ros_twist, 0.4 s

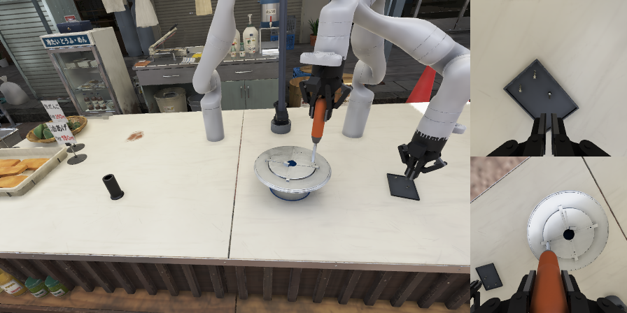R 440 60 297, -1 -1 -100, -56 -83 1, 32. L 444 371 79, 0 -1 -100, 85 53 -1, 6. Camera 1041 -112 574, -81 -11 -58, -8 99 -8

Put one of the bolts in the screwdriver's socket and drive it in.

right_twist: {linear: {x: 0.000, y: 0.000, z: 0.000}, angular: {x: 0.00, y: 0.00, z: 0.00}}
right_gripper: {position: 0.022}
left_twist: {linear: {x: -0.002, y: 0.006, z: -0.025}, angular: {x: 0.03, y: 0.00, z: 0.10}}
left_gripper: {position: 0.008}
